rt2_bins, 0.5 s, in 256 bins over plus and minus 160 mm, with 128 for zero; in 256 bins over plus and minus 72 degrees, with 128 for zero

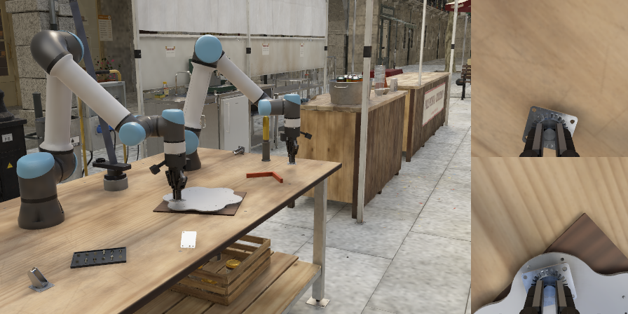R 410 -112 70, 0 0 -100, -90 43 0, 11. L 540 618 62, 0 0 -100, 67 -74 0, 11. Camera 1423 -1412 576, -49 84 -23, 86 50 -2

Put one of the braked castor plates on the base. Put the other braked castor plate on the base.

0 128 126 115 128 128 127 231 128 128 128 128 128 128 232
